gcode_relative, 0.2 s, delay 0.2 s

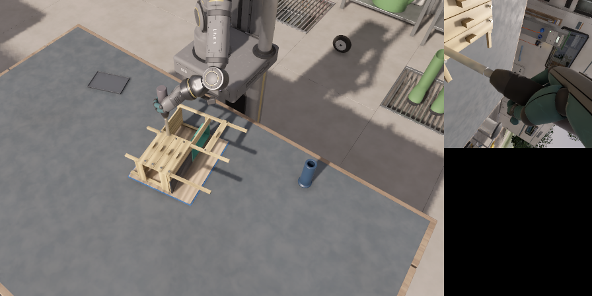R 431 77 256, -5 -86 -52, 100 -1 -9, 0, tips 13 40 103, 18 46 103, 4 31 100. Base. Camera 972 724 1138, -48 -35 -81, -60 80 1

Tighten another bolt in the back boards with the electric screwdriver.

G91 G1 X0.1 Y0.3 Z-1.5 A1.6 B-0.2 C0.0 S0.1
M100 (thumb) 0.0 2.0 -1.0
M100 (index) 0.2 -1.2 0.0
